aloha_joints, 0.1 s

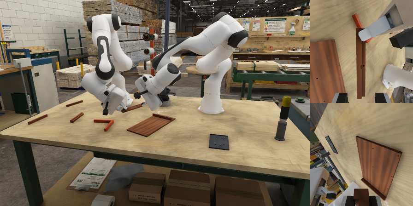R joints -7 17 23 135 71 48 -26, 509 -126 135, -9 78 -62, -35 -61 -71, 16. L joints -35 41 72 135 17 20 -14, 464 -33 180, -20 -69 -70, -35 -61 71, 36. Camera 1548 340 538, -92 -25 -31, -25 97 -2
[-0.606, 0.722, 1.259, 2.350, 0.299, 0.342, -0.239, 0.45, -0.123, 0.301, 0.399, 2.361, 1.233, 0.831, -0.459, 0.20]

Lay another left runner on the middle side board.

[-0.560, 0.740, 1.231, 2.344, 0.297, 0.312, -0.238, 0.45, -0.123, 0.302, 0.399, 2.361, 1.233, 0.832, -0.459, 0.00]
